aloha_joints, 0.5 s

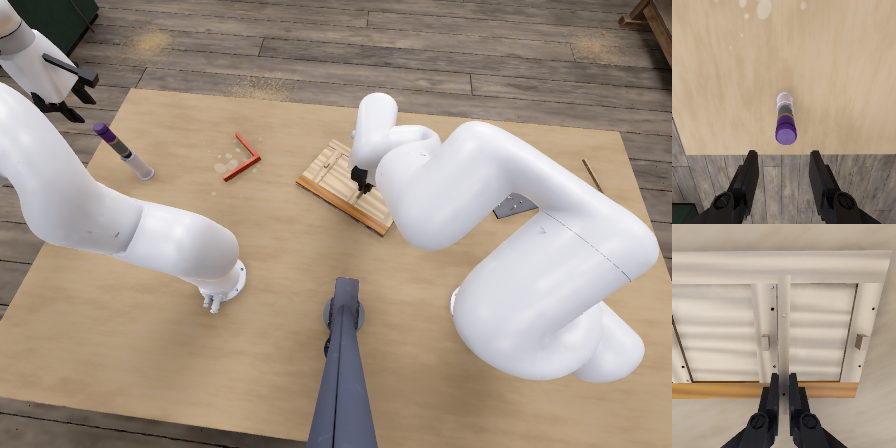R joints 132 38 -86 135 49 54 40, 340 -21 91, 0 0 -100, -48 -88 0, 9. L joints 8 -11 -52 116 -9 71 -131, 358 660 275, 0 0 -100, -100 0 0, 50. Camera -100 7 785, 41 5 -91, 12 -99 0
[0.137, -0.186, -0.903, 2.024, -0.159, 1.238, -2.278, 0.56, 2.297, 0.660, -1.507, 2.356, 0.858, 0.944, 0.707, 0.10]

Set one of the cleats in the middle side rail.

[0.137, -0.186, -0.903, 2.024, -0.158, 1.238, -2.279, 0.56, 2.165, 0.682, -1.345, 2.327, 0.928, 0.886, 0.676, 0.00]
